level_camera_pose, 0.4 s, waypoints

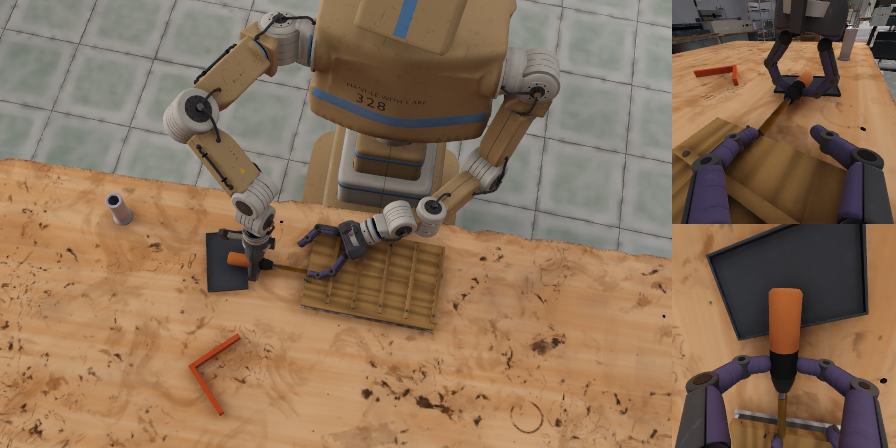R -144 1722 576, -3 99 -13, 19 13 97, 23, tips 0 -20 130, 0 19 130. L -27 1709 587, -89 35 -28, -30 1 95, 60, tips 0 39 146, 0 -38 146. Base. Camera 1742, 2 93 37, 100 -2 0
R464931394497599487519513597023t500500500i500500500 L493927397411535472470501595060t500500500i500500500 B500500500

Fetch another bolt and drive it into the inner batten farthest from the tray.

R465930394497599487520514597008t500513493i500478486 L493928397411536472470500596045i500509500
